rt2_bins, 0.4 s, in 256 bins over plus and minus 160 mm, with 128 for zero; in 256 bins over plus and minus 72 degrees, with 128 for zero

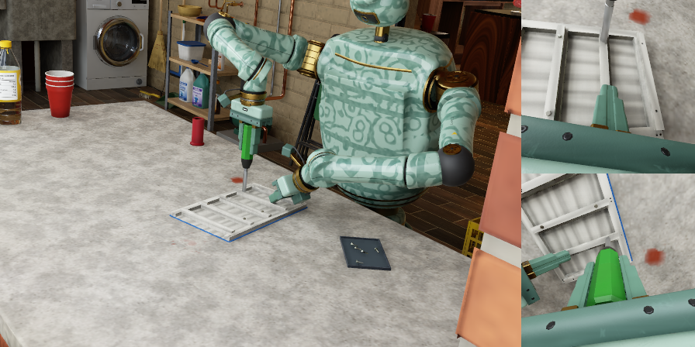R 484 -118 901, 0 -1 -100, 0 -100 1, 31. L 474 -17 792, -6 -76 -64, -100 9 -1, 0. Base. Camera 1642 1023 1415, -69 -64 -34, -70 70 9

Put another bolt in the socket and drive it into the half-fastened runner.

0 127 128 134 128 128 128 207 128 128 128 128 128 128 255 128 128 128
